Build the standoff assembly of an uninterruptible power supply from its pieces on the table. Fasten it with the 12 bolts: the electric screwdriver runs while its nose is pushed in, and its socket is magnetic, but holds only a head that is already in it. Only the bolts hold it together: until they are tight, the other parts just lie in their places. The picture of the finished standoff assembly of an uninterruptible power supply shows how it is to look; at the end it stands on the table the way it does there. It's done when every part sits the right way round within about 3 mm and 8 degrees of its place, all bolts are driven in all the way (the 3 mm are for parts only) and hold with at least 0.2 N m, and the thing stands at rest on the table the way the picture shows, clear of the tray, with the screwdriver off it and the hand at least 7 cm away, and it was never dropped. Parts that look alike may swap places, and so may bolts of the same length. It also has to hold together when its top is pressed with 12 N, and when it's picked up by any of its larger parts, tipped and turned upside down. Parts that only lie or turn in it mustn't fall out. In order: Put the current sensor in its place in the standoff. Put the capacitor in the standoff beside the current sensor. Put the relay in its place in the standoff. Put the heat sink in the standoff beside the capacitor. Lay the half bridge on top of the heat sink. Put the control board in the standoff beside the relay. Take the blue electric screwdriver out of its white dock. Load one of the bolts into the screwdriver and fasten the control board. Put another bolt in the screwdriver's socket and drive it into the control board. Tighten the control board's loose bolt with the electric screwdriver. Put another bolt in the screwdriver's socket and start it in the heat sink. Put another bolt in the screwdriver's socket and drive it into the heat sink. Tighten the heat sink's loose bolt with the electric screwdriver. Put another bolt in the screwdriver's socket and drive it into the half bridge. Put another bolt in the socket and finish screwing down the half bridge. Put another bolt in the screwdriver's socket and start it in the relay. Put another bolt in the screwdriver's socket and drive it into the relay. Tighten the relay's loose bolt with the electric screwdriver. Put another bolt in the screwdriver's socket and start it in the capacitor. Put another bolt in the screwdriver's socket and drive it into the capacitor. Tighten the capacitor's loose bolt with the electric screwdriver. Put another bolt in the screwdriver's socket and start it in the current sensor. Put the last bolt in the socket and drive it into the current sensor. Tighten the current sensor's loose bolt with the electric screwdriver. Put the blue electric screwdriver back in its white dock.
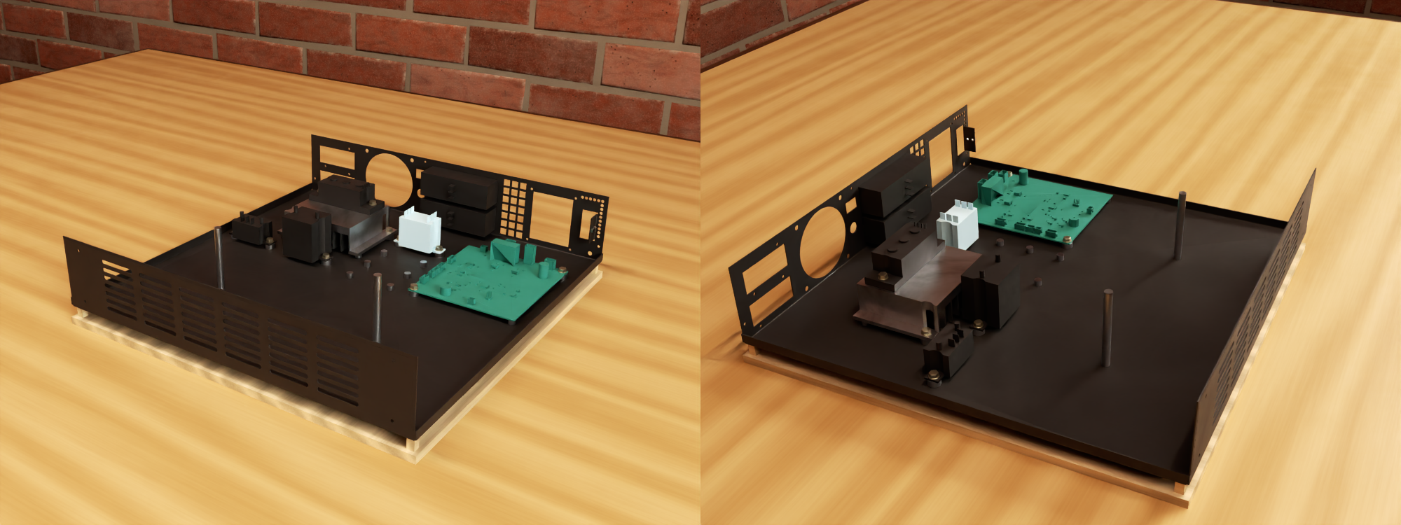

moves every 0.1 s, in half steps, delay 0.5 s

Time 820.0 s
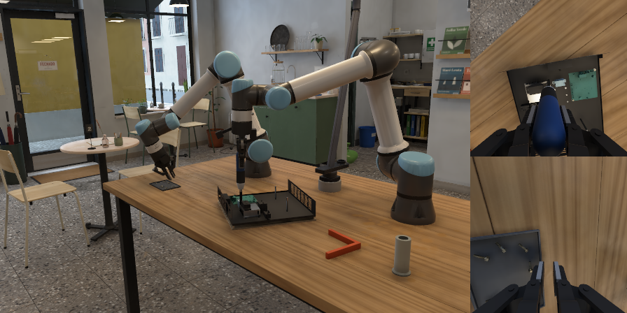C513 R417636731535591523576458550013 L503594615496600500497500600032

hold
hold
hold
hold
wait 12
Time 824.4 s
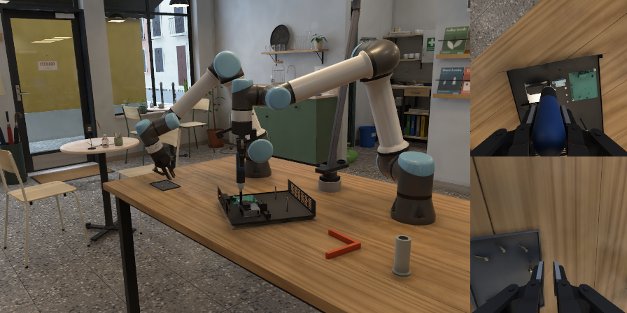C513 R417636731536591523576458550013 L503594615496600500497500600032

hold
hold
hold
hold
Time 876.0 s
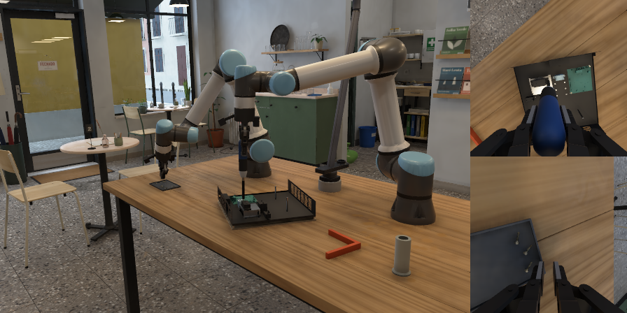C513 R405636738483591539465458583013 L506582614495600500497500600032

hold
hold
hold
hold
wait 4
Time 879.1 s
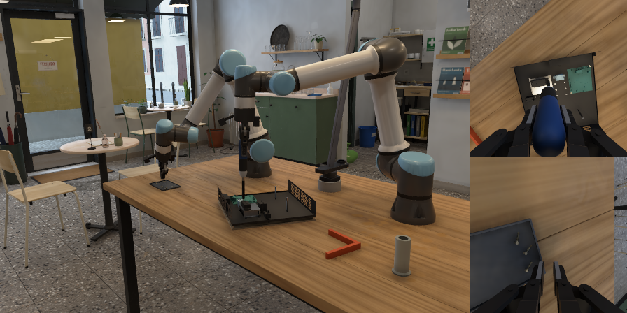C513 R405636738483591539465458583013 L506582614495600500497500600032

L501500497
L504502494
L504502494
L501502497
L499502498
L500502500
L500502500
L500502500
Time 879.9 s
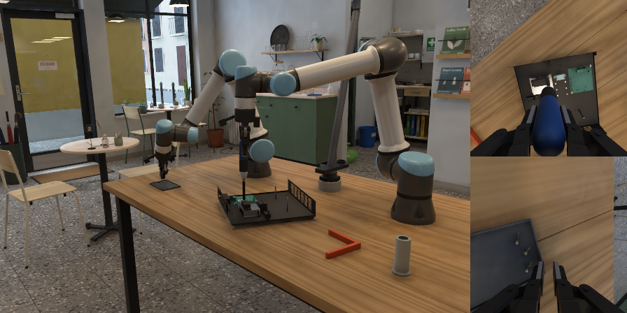C513 R405636738483591539465458583013 L507583613495600500497500600032

L500502500
L500502500
L500504500
hold
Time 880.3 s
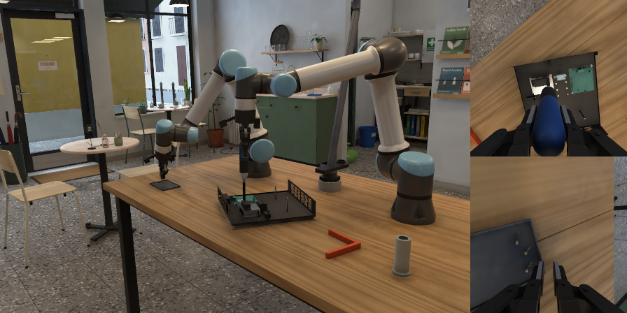C513 R405636738483591539465458583013 L507584613495600500497500600032

L500502500
L500502500
L500502500
L500498500
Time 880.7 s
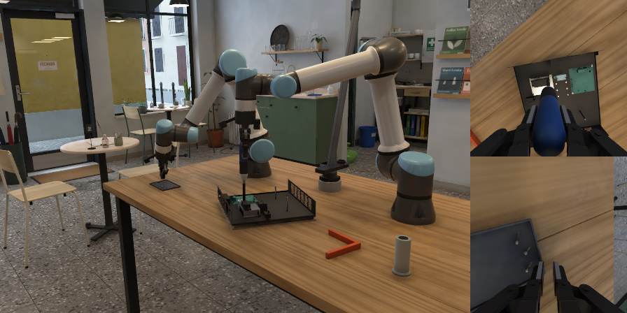C513 R405636738483591539465458583013 L507585613495600500497500600032

hold
hold
hold
hold
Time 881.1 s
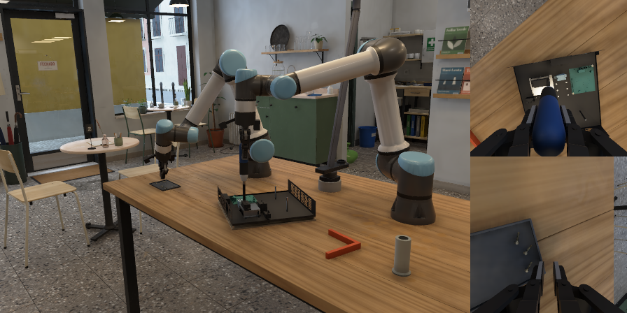C513 R405636738483591539465458583013 L507585613496600500497500600032

hold
hold
hold
hold
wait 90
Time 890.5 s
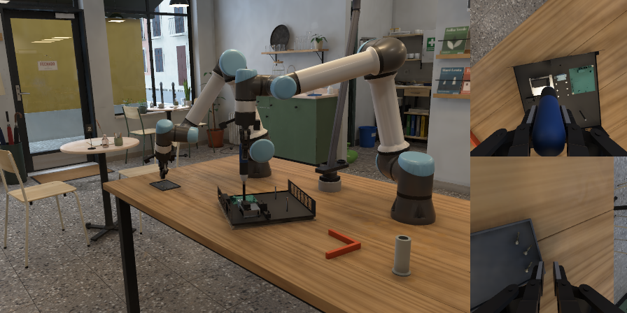C513 R405636738483591539465458583013 L507585613495600500497500600032

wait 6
L500500500
L500504500
L500506500
L500510500
L500510500
hold
L500508500
hold
hold
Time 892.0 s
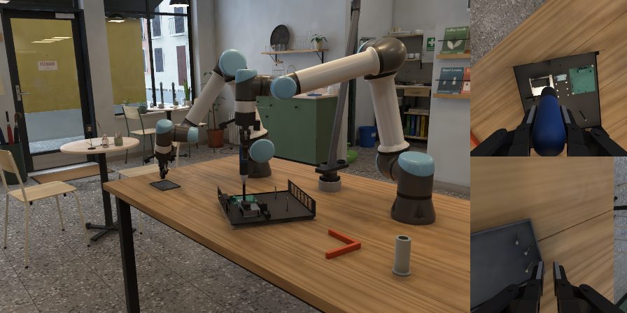C513 R405636738483591539465458583013 L507586613495600500497500600032

hold
L500508500
hold
hold
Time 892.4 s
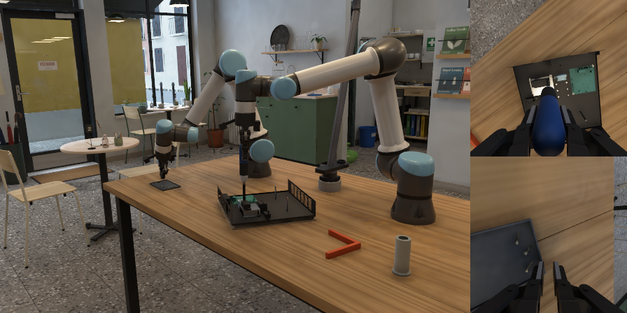C513 R405636738483591539465458583013 L507586613495600500497500600032

L500508500
hold
L500508500
hold
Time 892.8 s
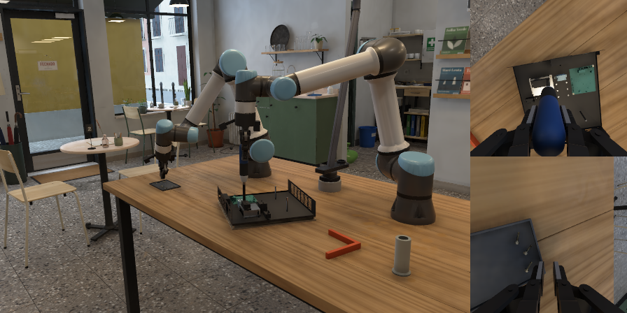C513 R405636738483591539465458583013 L507586613496600500497500600032

L500508500
hold
hold
hold
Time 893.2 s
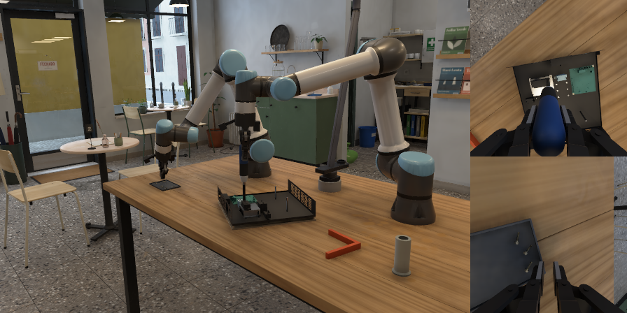C513 R405636738483591539465458583013 L507586613496600500497500600032

hold
hold
hold
hold
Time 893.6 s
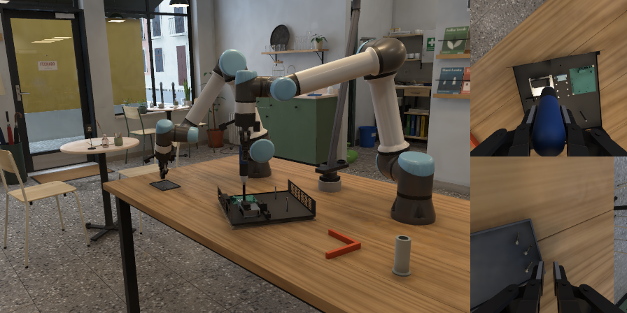C513 R405636738483591539465458583013 L507586613496600500497500600032

hold
hold
hold
hold
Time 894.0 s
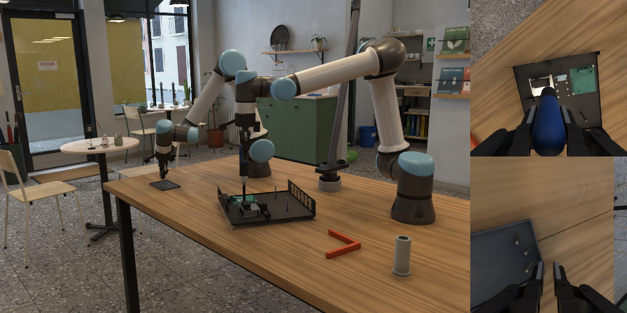C513 R405636738483591539465458583013 L507587613496600500497500600032

hold
hold
hold
hold
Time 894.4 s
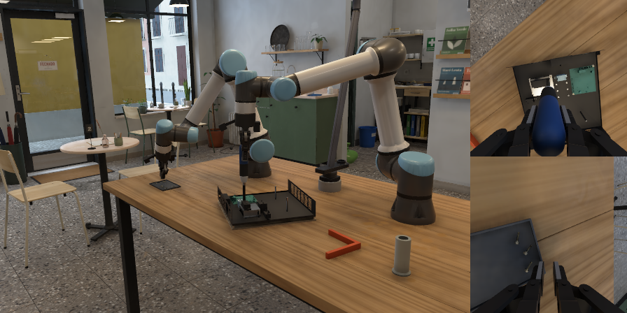C513 R405636738483591539465458583013 L507587613496600500497500600032

hold
hold
hold
hold
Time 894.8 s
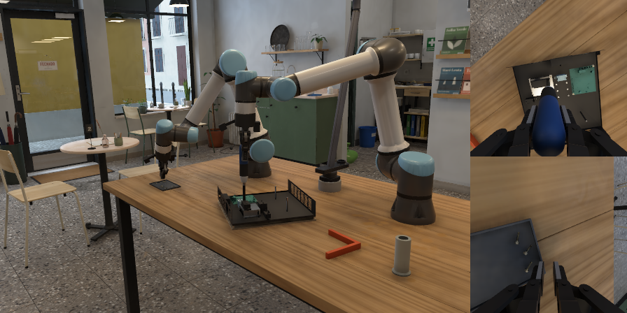C513 R405636738483591539465458583013 L507587613496600500497500600032

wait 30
L500506500
hold
L500508500
hold
hold
hold
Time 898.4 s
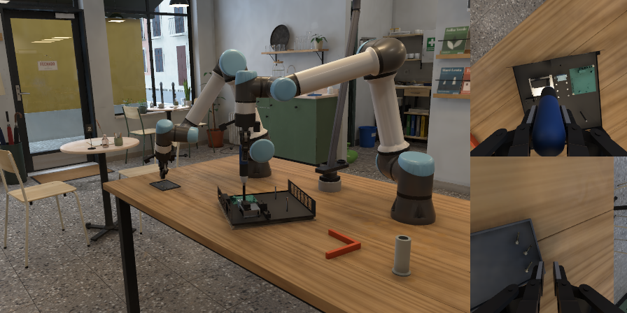C513 R405636738483591539465458583013 L507587613496600500497500600032

hold
L500508500
hold
hold
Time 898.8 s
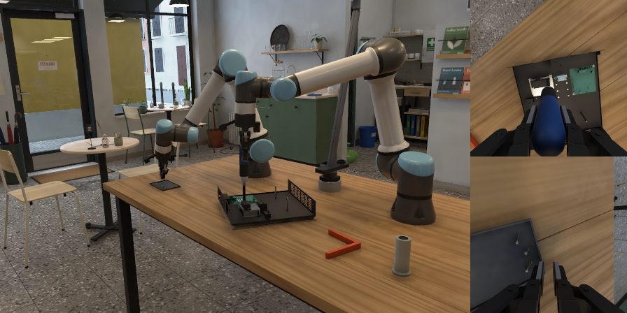C513 R405636738483591539465458583013 L507587613495600500497500600032

hold
hold
hold
hold
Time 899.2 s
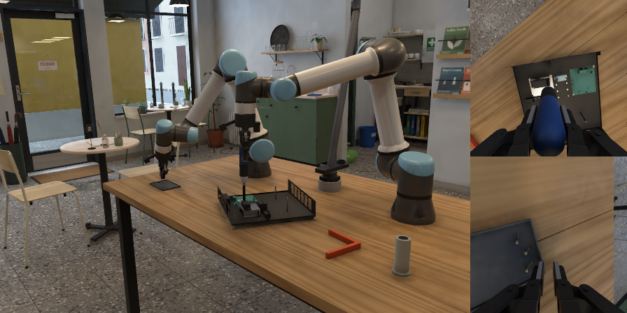C513 R405636738483591539465458583013 L507587613495600500496500600032

hold
hold
hold
hold
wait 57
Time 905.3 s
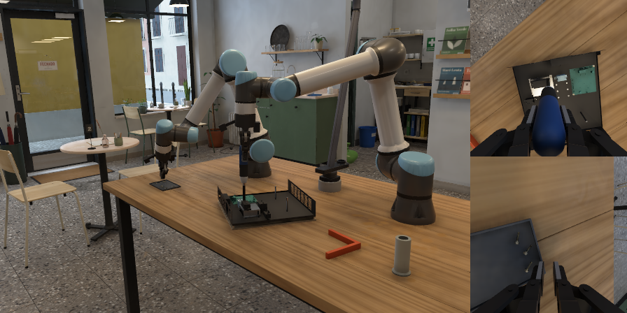C513 R405636738483591539465458583013 L507587613495600500497500600032

hold
hold
hold
hold
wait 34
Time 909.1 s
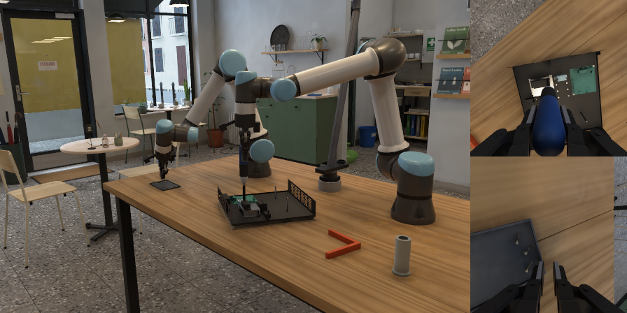C513 R405636738483591539465458583013 L507587613495600500497500600032

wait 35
R500504500500498500500 L500500500
R500508500500496500500 L501492502
R498510501 L501484502
R497510499 L500474500
R500508500 L498464505501500502500
R500504500 L496460512501500504500
R501502496 L490464527501500508500
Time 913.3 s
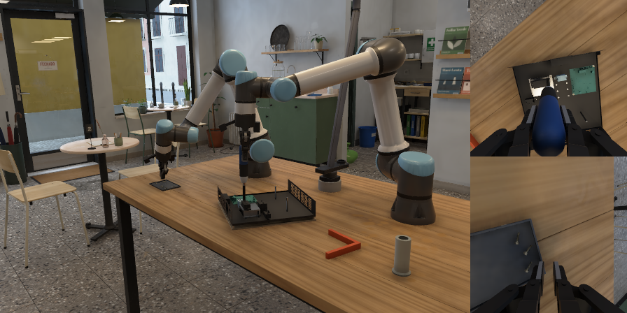C513 R405636738483591539464458583013 L506587613495600500497500600032

R503504490 L483474542503500514500
R505502490 L476484564504500522500
R507502489 L471492580506500528500
R507502489 L467498592507500533500
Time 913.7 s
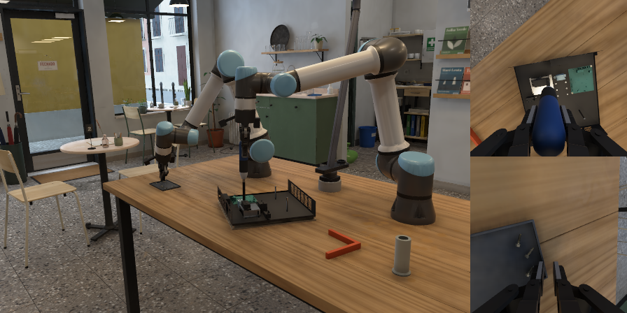C513 R405638738483591539463458583013 L506582614495600500497500600032

R506502487 L464500597508500535500
R506502487 L464502597508500535500
R506502487 L462504598508502535500
R505502490 L464504595506502534500
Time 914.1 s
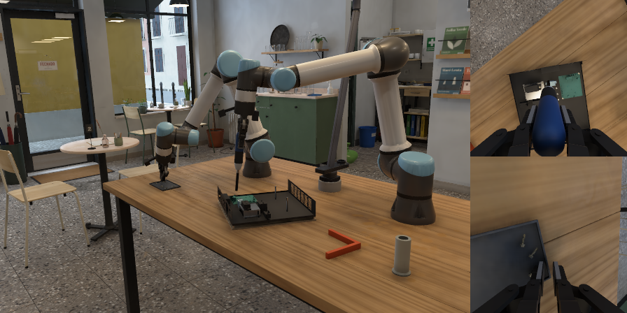C513 R406639737483591539463458583013 L503576623484599502497498600032

R505502490 L464504595507500533500
R506502492 L465506582506500530500
L466512565505500526500
R500498500 L470516547504500518500
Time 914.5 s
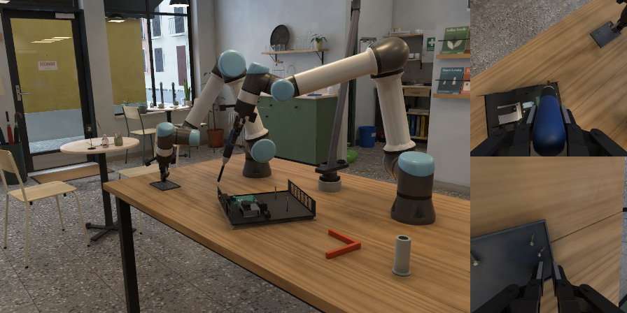C513 R407639734482591539463458583012 L495576644460592506498492600032

R499494503 L476520529503500509500
R499490503496502499500 L485514512502502506500
R497486499491508499500 L491510503
R498492494480520498500 L494502502501500502500
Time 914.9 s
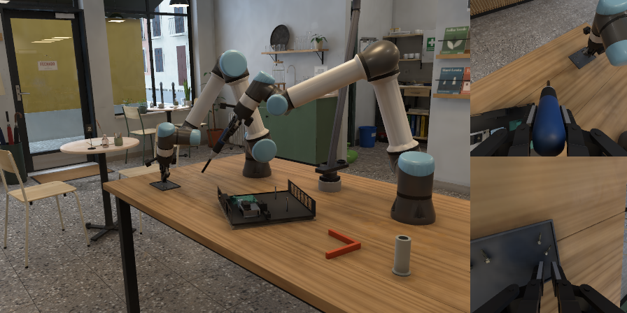C513 R408639732483591539463458583012 L487578663440580510500488599032

R499500492467532497500 L498502501
R499504492460538495500
R499504490459540491500
R499504492465536491500
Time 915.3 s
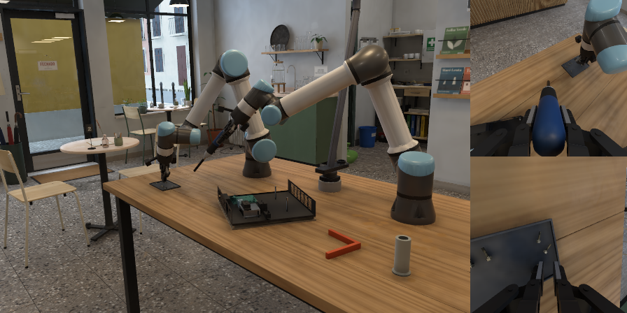C513 R408637732483591537464459584013 L482581671434574512502486599032

R498502494472528493500
R499502496483516493500
R499500498492506496500
hold
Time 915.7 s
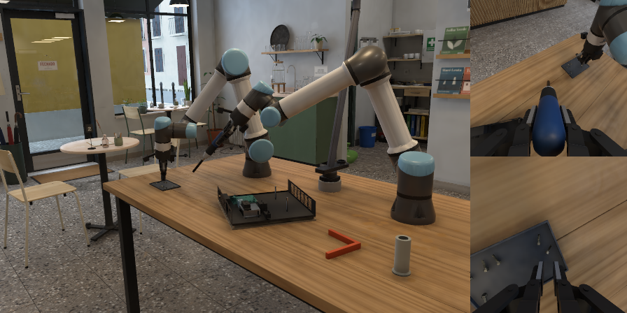C513 R408637730492598520482479596013 L481582671434574512502486599032

L500498500501500502500
hold
hold
hold
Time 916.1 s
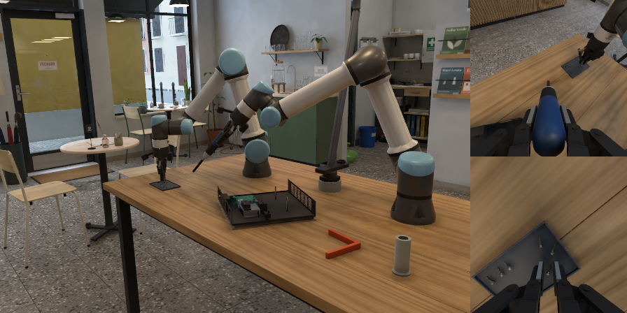C513 R407638729500600501502499600013 L481582671434574512502486599032

hold
hold
hold
hold
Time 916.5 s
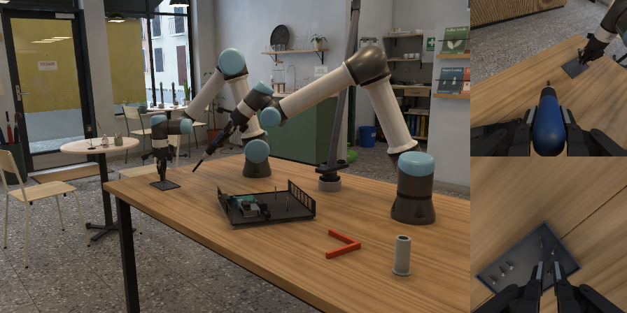C513 R407638729500600500503500600013 L481582671433574512502486599032

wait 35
R500500500500504500496
R501502502500516500500
R501502504500524500500
R501502504500526500500
R501502504500526500500
R503502503500526500500
R503504501500522500500
R500504500500512500500
R500506500
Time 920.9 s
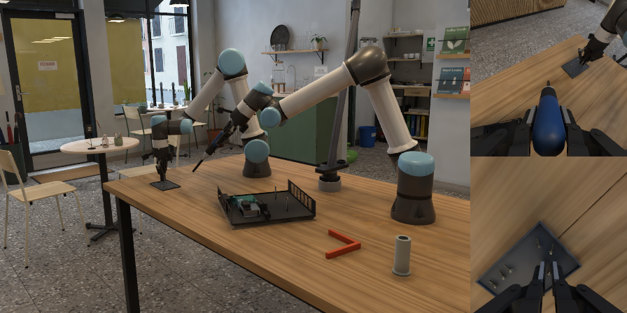C513 R408638729500600500513500599008 L481582671433574512502486599032

R500508500
R500508500
R500508500
R500506500
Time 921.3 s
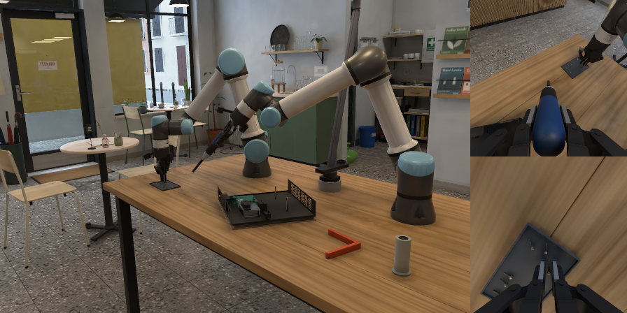C513 R408639730500600500532500595008 L481582671433574512502486599032

hold
R500504500500500500495
hold
hold
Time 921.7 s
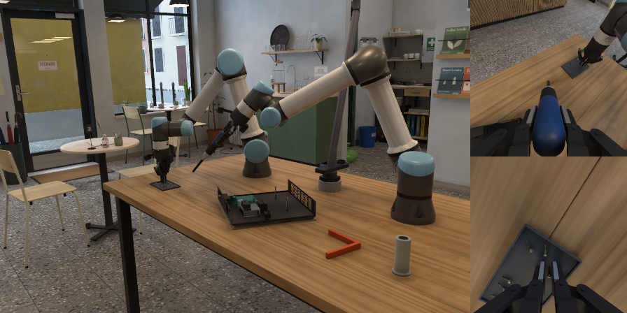C513 R408640730500600500533500594008 L481582671433574512502486599032

hold
hold
hold
hold
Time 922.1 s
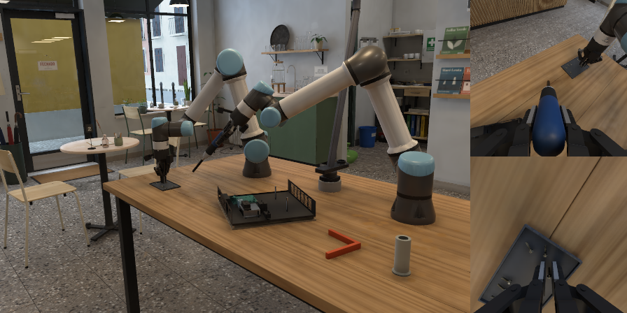C513 R408640730500600500533500594000 L481582671433574512502486599032

R501498502
R504490499
R506480492499500498500
R512472481499498492500
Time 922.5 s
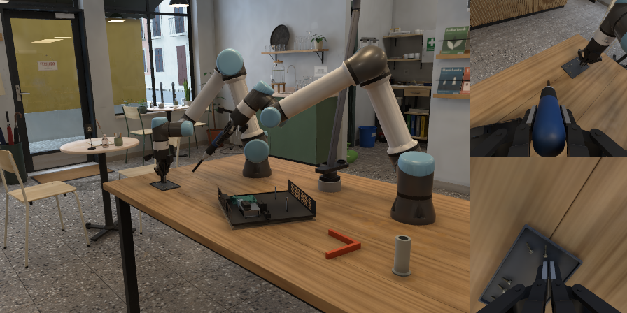C513 R408640730500600500533500594001 L481582671433574512502486599032

R524468466497496486500
R535466449495496480500
R546468433495494474500
R555472421493494468500
R559474416493494467500
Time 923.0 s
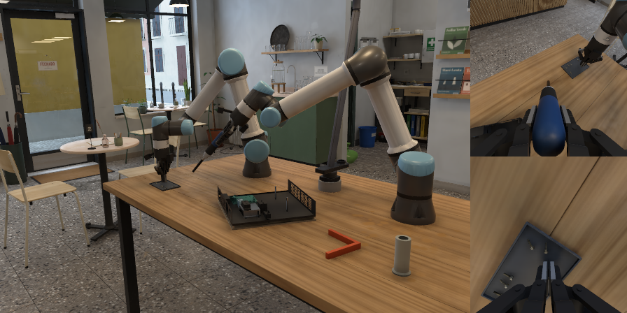C513 R409638729500600499533500594001 L481582671433574512502486599032

R559474414490492465500
R559472414489492463500
R560472411489494463500
R559474414488494466500
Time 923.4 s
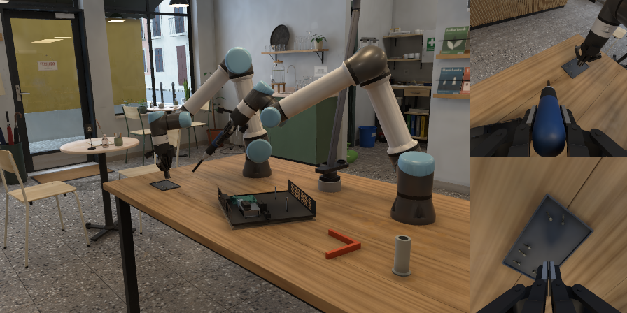C513 R416631718514599497530498595001 L481582671433574512502486599032

R554478419489494468500
R546480433490496472500
R536484447492498477500
R522490465495500485500
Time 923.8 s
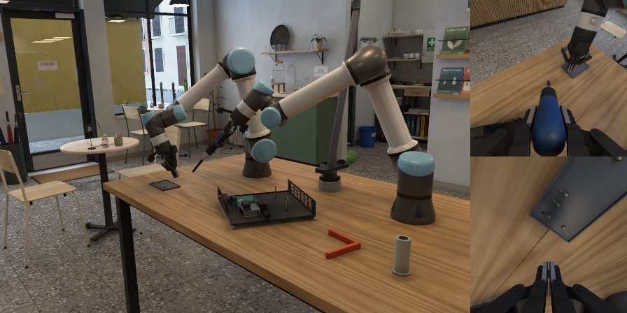C513 R429625700538592493524497597001 L481582671433574512502486599032

R512496481497500491500
R506498492
hold
R500498500
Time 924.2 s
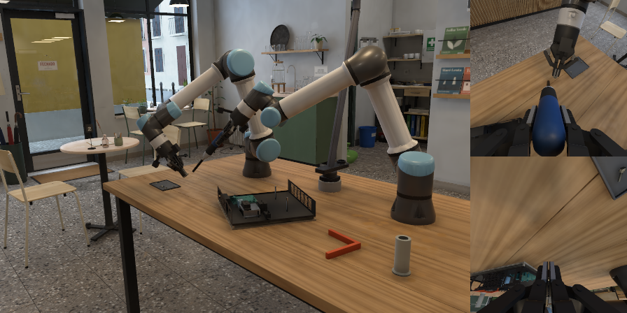C513 R441620683558581489519499598001 L481582671433574512502486599032

hold
hold
hold
hold
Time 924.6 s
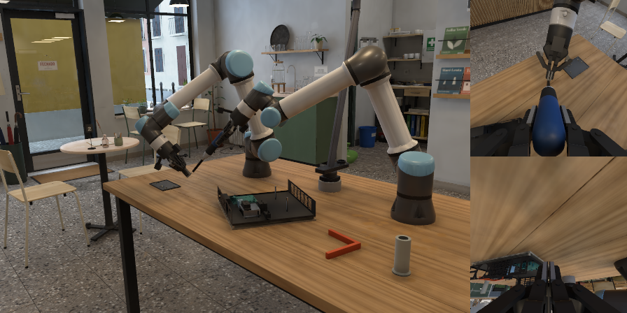C513 R445619677564576488519500598001 L481582671433574512502486599032

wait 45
L498498501
L492502503
L488508502
L490508501
L494504502
L496504499
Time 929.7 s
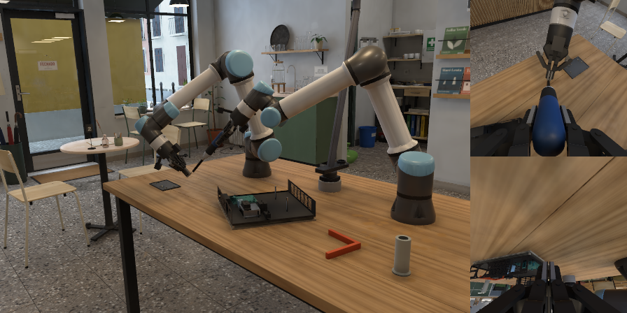C513 R445618677564576488519500598001 L481582671433574512502486599032

hold
L499504498
L501504502
L499504504
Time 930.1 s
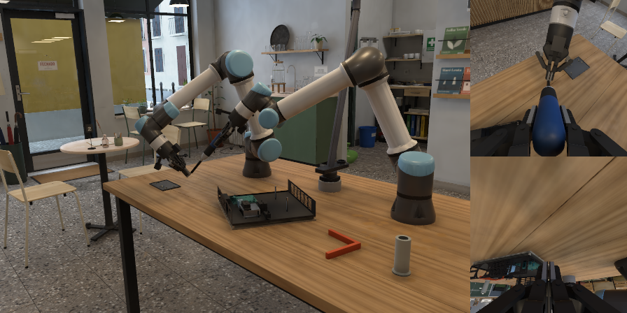C513 R444618677564576488519500598001 L479583671434574512502486599032

L497502503
L496500501
R502498499499500498500 L496500499
L497502499
